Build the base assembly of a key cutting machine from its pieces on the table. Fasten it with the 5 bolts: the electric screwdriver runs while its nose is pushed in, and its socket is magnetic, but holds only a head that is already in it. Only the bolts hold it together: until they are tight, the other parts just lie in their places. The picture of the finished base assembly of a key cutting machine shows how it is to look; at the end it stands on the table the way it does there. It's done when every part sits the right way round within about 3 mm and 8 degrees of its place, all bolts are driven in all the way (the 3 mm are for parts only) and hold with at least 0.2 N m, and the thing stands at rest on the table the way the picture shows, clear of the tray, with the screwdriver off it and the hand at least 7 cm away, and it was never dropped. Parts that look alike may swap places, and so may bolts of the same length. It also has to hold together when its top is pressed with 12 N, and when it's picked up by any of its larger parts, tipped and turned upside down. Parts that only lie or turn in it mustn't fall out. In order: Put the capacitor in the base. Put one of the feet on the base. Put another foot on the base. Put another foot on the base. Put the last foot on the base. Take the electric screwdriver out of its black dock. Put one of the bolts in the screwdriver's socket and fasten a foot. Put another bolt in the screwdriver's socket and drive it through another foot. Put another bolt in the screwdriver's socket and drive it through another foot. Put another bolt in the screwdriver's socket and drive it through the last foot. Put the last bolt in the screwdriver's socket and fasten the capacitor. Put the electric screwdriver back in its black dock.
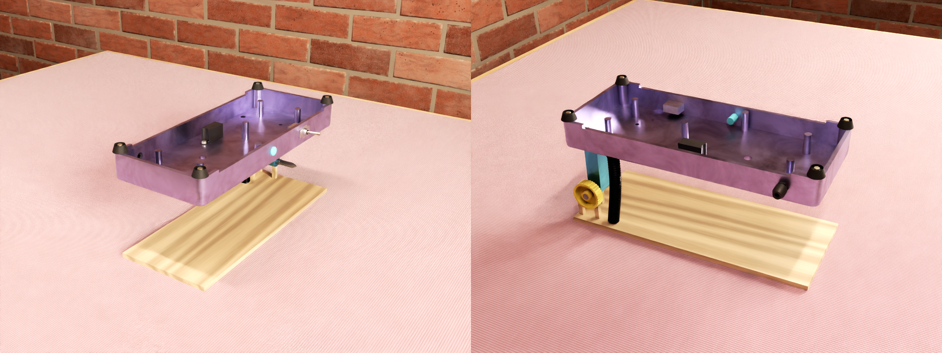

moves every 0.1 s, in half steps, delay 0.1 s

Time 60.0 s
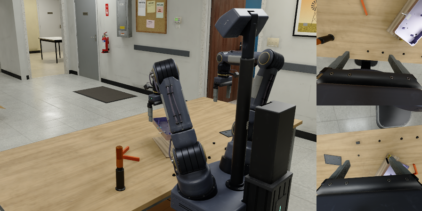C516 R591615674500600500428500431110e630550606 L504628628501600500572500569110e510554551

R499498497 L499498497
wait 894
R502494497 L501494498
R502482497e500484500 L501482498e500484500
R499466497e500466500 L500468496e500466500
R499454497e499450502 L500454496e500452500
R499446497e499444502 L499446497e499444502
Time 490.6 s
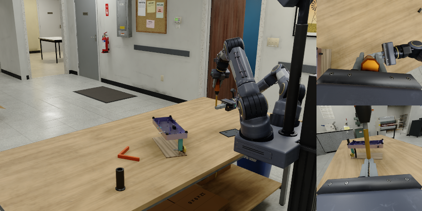C516 R599650752413511452452501588002e699590751 L598615755490591541597500524029e599540655

hold
hold
hold
hold
hold
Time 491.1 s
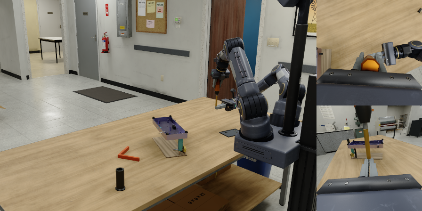C516 R599650752413511452452501588002e699590751 L598615755490591541597500524029e599540655

hold
hold
hold
hold
hold
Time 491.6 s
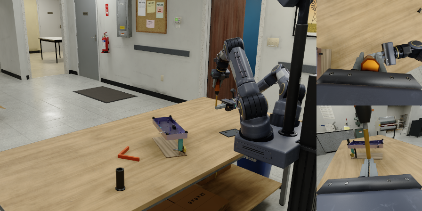C516 R599650752413511452452501588002e699590751 L598615755490591541597500524029e599540655

hold
hold
hold
hold
hold
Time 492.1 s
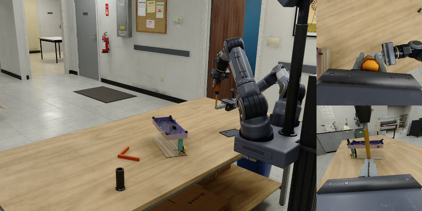C516 R599650752413511453452501588002e699590751 L598615755490591541597500524029e599540655

hold
hold
hold
hold
hold
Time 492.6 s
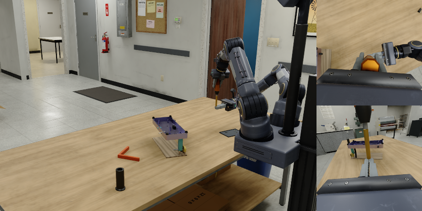C516 R599650752413511453452501588002e699590751 L598615755490591541597500524029e599540655

hold
hold
hold
hold
hold
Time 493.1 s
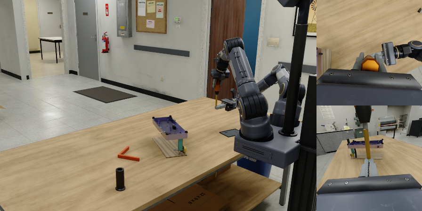C516 R599650752413511452452501588002e699590751 L598615755490591541597500524029e599540655

hold
hold
hold
hold
hold
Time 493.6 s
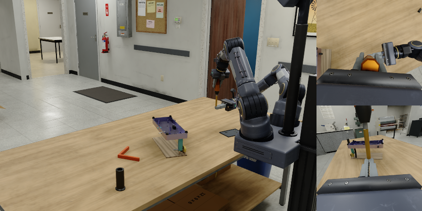C516 R599650752413511453452501588002e699590751 L598615755490591541597500524029e599540655

hold
hold
hold
hold
hold
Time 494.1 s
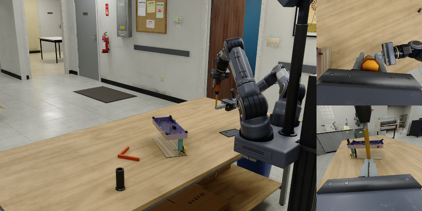C516 R599650752413511452452501588002e699590751 L598615755490591541597500524029e599540655

hold
hold
hold
hold
hold
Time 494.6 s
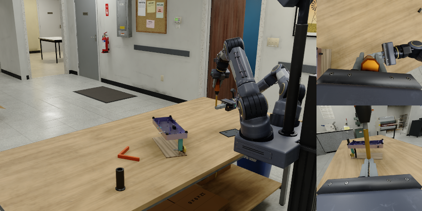C516 R599650752413511453452501588002e699590751 L598615755490591541597500524029e599540655

hold
hold
hold
hold
hold
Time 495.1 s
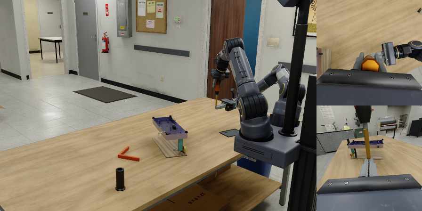C516 R599650752413511453452501588002e699590751 L598615755490591541597500524029e599540655

hold
hold
hold
L502502497
R500496496500500500514 L502500497
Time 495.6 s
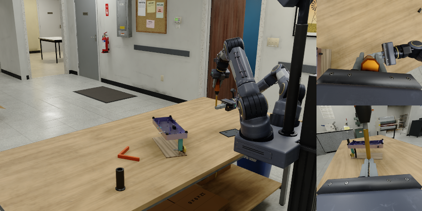C516 R599650752413511452452501588002e699590751 L598615755490591541597500524029e599540655

R500496496500500500507 L502500497
hold
hold
R499498497 L499500497
R499500497 L499488497
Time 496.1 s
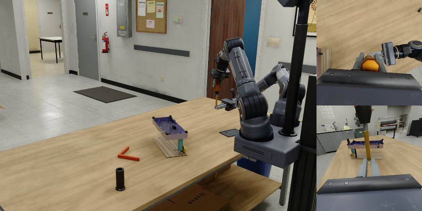C516 R599650751413511452452501588010e699589751 L598615755490591541597500524029e599540656

R501504498 L498476496
R514508504 L493468496501498498500
R524508510504498500500 L484472492
R526514511523496500500 L461486488500494500500
R519520507547494501500 L438498483500490500500
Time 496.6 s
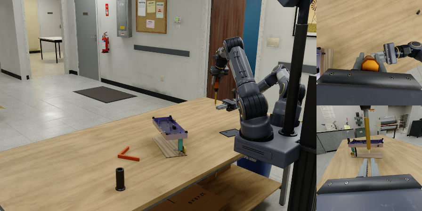C516 R602651753413512452451498587008e700590751 L595610755490591541597499525029e598539654

R513524501563488501500 L423502481500488500500
R511526497570484501500 L418502480500488500500
R509528496568480500500 L421504480500490500500
R510528499567476499500e496476495 L421504480500488500500
R510528499567472499500 L421502480500488500500
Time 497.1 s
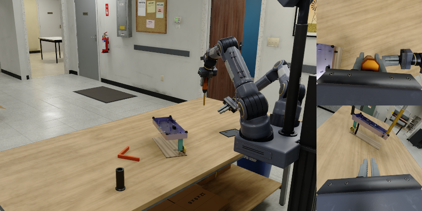C516 R605658754419537455442454568008e701583749 L576612751486591539594499535029e591539651

R512526500565468498500 L421500480499488502500
R513526498563464497500 L419500479499488502500
R513528501562462494500 L419504479500488500500
R512528500561458493500 L418504477500490500500
R513526501558454493500 L419502479500490500500
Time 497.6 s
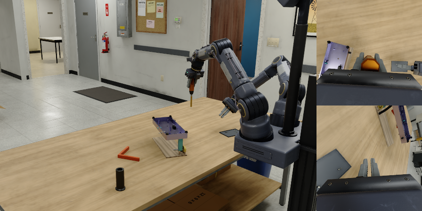C516 R608667755435567464428431502008e698575748 L552613746481591537589500546029e583541650

R514526499553452490500 L422500478500488500500
R513526501551450489500 L419500479500488500500
R513526501550446488500 L417502479502488501500
R516526501546444486500 L418504480502488501500
R515524502543444484500 L421502480502490501500
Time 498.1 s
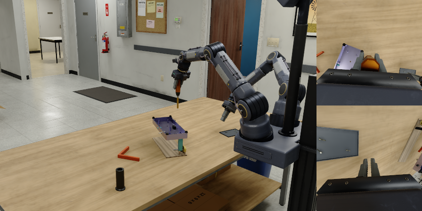C516 R612675755456587476438452438008e688568746 L530615741478591535583500555029e574546649

R515524502539442482500 L419502479500488500500
R513522501535440482500 L421502480500488500500
R515522502531438479500 L421502480502488501500
R515522502528438477500 L421502480502488501500
R515522502526438476500 L423504481502488501500
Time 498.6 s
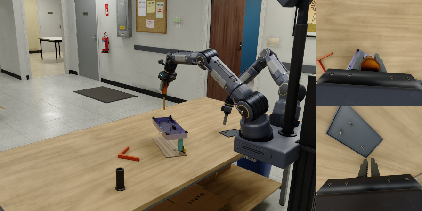C516 R616682756482598490480487403008e674564743 L507616736474591532577499564029e566554650

R513530501521446478500e448514494 L431510483502490501500
R512538500513460482500 L443518486501492503500
R507540500506478490500 L466522491
R503534499503492495500 L490524494500498500500
R501520498 L500514496
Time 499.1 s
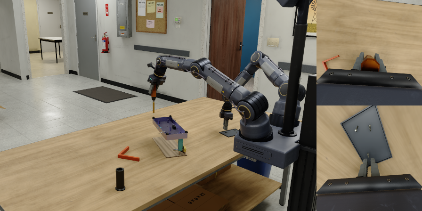C516 R618691757499600500517500401008e662568741 L492621733471591531572499569029e559567653

hold
hold
hold
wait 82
R503504499
R503512502500498500500
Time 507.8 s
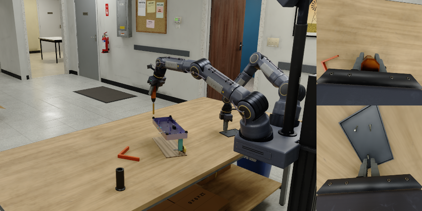C516 R618693757500600500517500401008e660569742 L492623733471591531572499569029e559568653

R503514502
R501512498
R501508498
R501504498
R501502498
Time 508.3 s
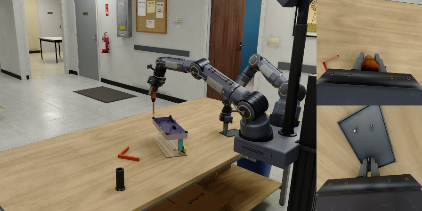C516 R619697758500600500518500402008e659572743 L492623733471591531572499569029e559568653

hold
hold
R500498500500498500497
hold
hold
R502498497502500501497
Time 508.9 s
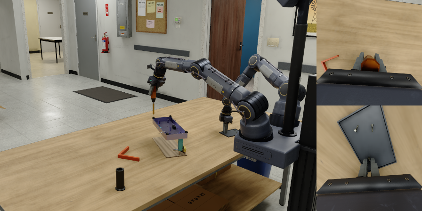C516 R619697758500600500519500402003e659573743 L492623733471591531572499569029e559568653

hold
hold
R500498500500500500504
hold
R501500498
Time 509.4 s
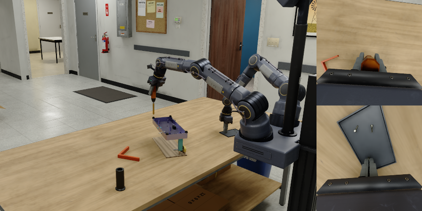C516 R619697758500600501519501402002e659572743 L492623733471591531572499569029e559568653

hold
hold
hold
hold
hold
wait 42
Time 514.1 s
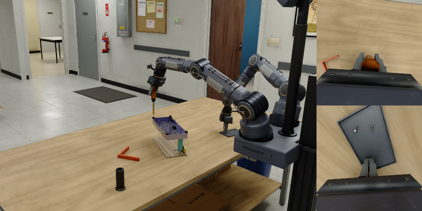C516 R619697758500600501519501402002e659572743 L492623733471591531572499569029e559568653

hold
hold
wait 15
L503500495
L501506494
L500508493
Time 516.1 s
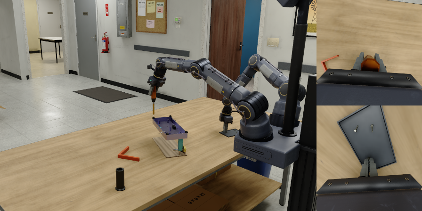C516 R619697758500600501519501402002e659572743 L492623733471591531572499569029e558567653

L500506496
L502504497
L504504498
hold
L502498497
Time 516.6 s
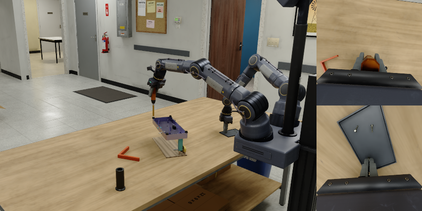C516 R619697758500600501519501402002e659572743 L492626733471591531572499570029e558567653

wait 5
L502498497
L502500497
hold
L503500495
L505500496
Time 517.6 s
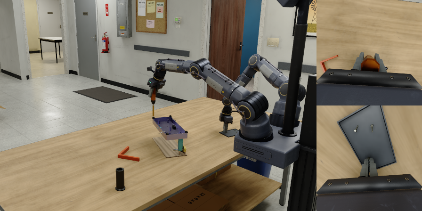C516 R619697758500600501519501402002e659572743 L492626733471591531572499569029e558567653

L504500498
L502500497
L502502497
hold
hold
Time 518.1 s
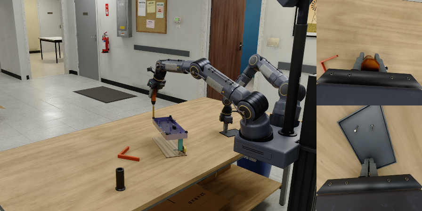C516 R619697758500600501519501402002e659572743 L492627733471591531572499570029e558567653

hold
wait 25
L502504497
L502506497
L502506497
L502506497
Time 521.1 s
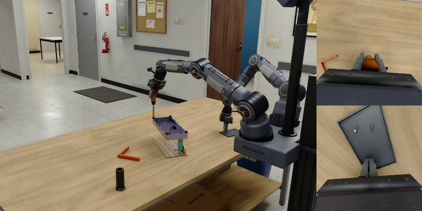C516 R619697758500600501519501402002e659573743 L492627732471591531572499569029e558567653

L502508497
L502508497
L502508497
L502508497
L502510497
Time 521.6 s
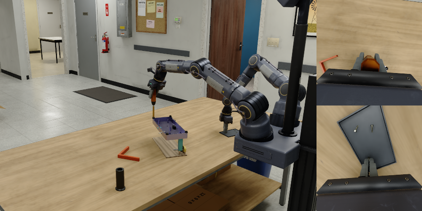C516 R619697758500600501519501402002e659573743 L492628732471590531572499570029e558567653

hold
hold
hold
L502510497
hold
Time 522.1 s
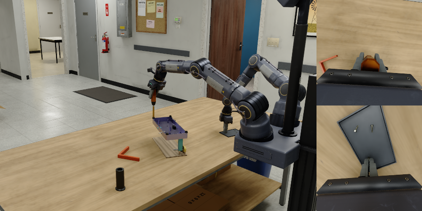C516 R619697758500600501519501402002e659573743 L492628732471590531572499570029e558567653

L502510497
hold
L502510497
hold
L502510497
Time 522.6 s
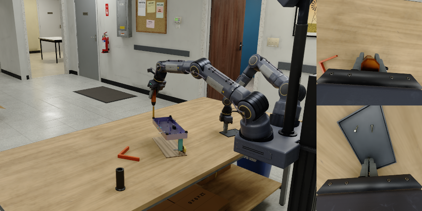C516 R619697758500600501519501402002e659573743 L492628732471590531572499570029e558567653

hold
L502510497
hold
L502512497
hold
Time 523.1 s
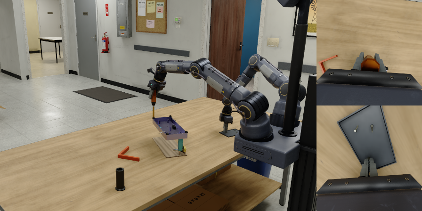C516 R619697758500600501519501402002e659573743 L492629732471590531572499570029e558567652

hold
hold
hold
hold
hold
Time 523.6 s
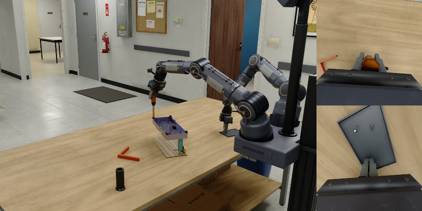C516 R619697758500600501519501402002e659573743 L492629732471590531572499570029e558567652

hold
L502510497
L502512497
hold
hold
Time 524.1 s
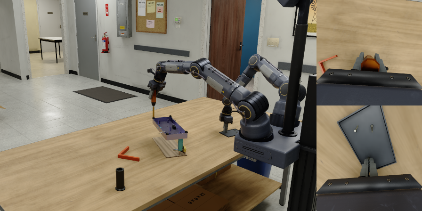C516 R619697758500600501519501402002e659573743 L492629732471590531572499570029e558567652

hold
hold
hold
hold
L502512497
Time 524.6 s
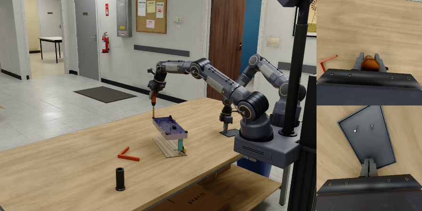C516 R619697758500600501519501402002e659573743 L492629732471590531572499570029e558567653

hold
hold
hold
hold
hold
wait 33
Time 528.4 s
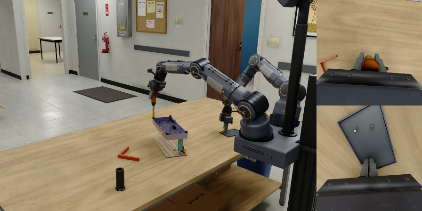C516 R619697758500600501519501402002e659573743 L492629732471590531572499570029e558567653

hold
hold
hold
hold
R501492498 L502510497
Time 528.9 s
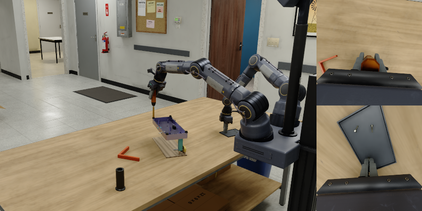C516 R619697758500600501519501402002e659573743 L492629732471590531572499570029e558567653

R499478497499502502500 L502506497
R497466498498508503500 L501500498
R495460497492524509500 L501496498
R494462494487542518500 L501494498
R490468494482554522500 L502490497
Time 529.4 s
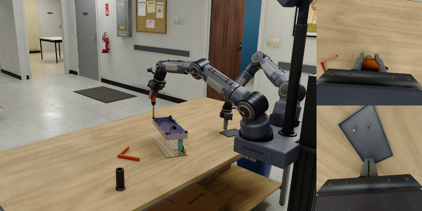C516 R618690757494600497506497400002e663568742 L492628733471591531572499570029e558568653

R487474494477558521500 L502484497
R487474494473558521500 L504468498
R488472493471556520500 L516456501500504500500
R490472494470556519500 L550466507500510500500
R490472494466556517500 L579476513500514500500e535448496
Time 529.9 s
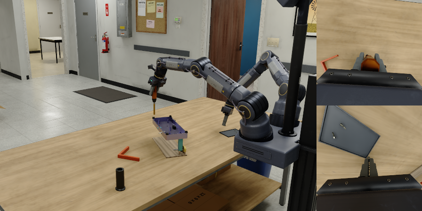C516 R614682756470594484457472414002e677568745 L495622733472591531573499568029e559566653

R490472494463554515500 L594480518500516500500
R487472494458552514500 L597482518498516499500
R486470496457550513500 L597482518498514499500
R487470494456548510500 L597482518500512500500
R487468494453546508500 L599482519500510500500
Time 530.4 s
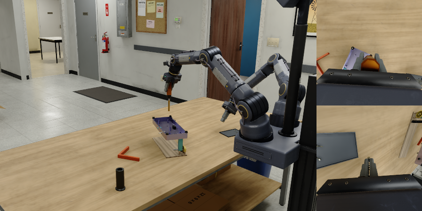C516 R611675755448580471430440461002e691572747 L520618739477591534582500557029e569551650

R487468494450544509500 L599482519501510498500
R488470493449540506500 L596484517499512497500
R488468493445540506500 L597482518498512499500
R489466495443538505500 L597482518500512500500
R489468495444534503500 L596482517500512500500
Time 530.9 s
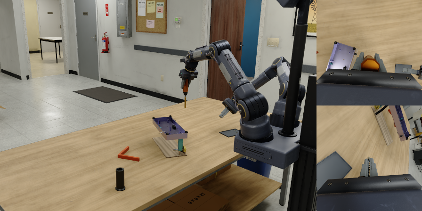C516 R608666755430559461430432524002e698578748 L547614745481591536588500548029e581543650

R490468494442530502500 L593482517500512500500
R490468494440526503500e513532506 L594482518501512498500
R491468495440524503500 L594484518501512498500
R490468496436522501500 L597482518500512500500
R491468495437518499500 L597482518502512501500
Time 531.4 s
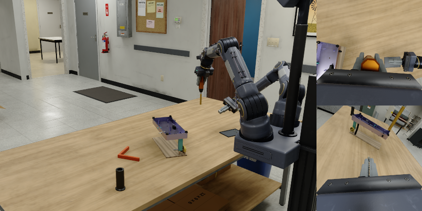C516 R605658754417533455444460573002e702584749 L573610750485591538593499538029e591539651

R490468494442512499500 L592482519502514501500
R483470490446510500500 L590484518503516499500
R478474486458506500500 L576492514503516499500
R474482484478502501500 L548508506
R478490486 L521518501500504500500
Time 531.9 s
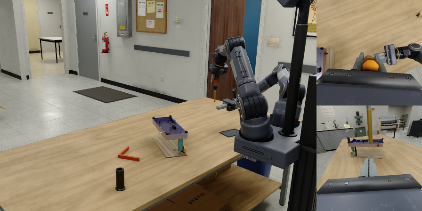C516 R601650752413511452452500588002e701590750 L596607755490591541597499525029e600539654

R487494490 L506512499500502500500
hold
hold
hold
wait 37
L500504493
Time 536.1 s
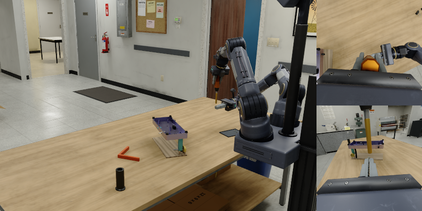C516 R598650751413511452452500588002e699590751 L597610756490591541597499524029e601540655

L502512489
L502514489
L502510492
L500506496
L500506496
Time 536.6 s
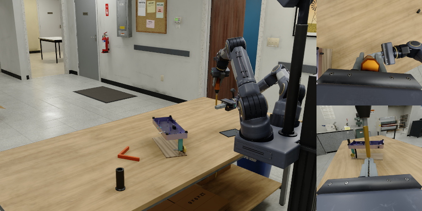C516 R598650751413511452452500588002e699590751 L598613755490591541597499524029e601539654

L501504494
L501504494
L500506496
L499508497
L499508497
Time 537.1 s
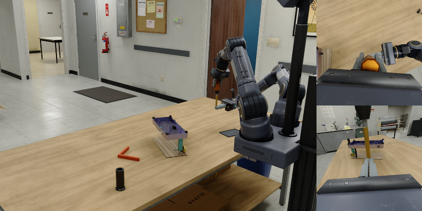C516 R599650751413511452452500588002e699590751 L598614755490590542597499524029e601539654

L500510496
hold
hold
hold
hold
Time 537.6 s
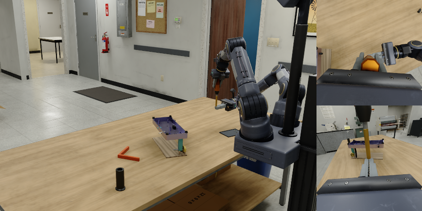C516 R598650751413511452452500588002e699590751 L598615755490590541597499525029e601540655

hold
hold
hold
hold
hold
